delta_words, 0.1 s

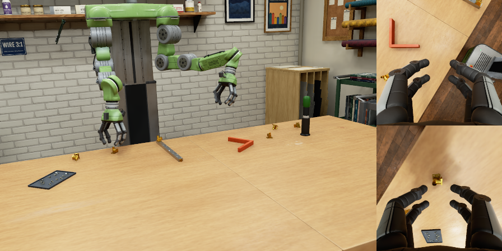R -363 422 1421, -6 99 -13, 91 0 -41, 45, tips 18 -31 147, 18 30 146, -18 30 147, -18 -30 147. L 168 311 1681, -27 91 -33, -77 0 63, 40, tips 18 28 146, 18 -28 146, -18 -28 146, -18 28 146. Base. Camera 1242, -1 25 97, 100 5 0

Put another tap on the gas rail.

R left 3 down 16 tipright 1 close 6t500501500i500499500m500499500r500501500 L right 0 open 1t500500500i500500500m500500500r500500500 B500500500
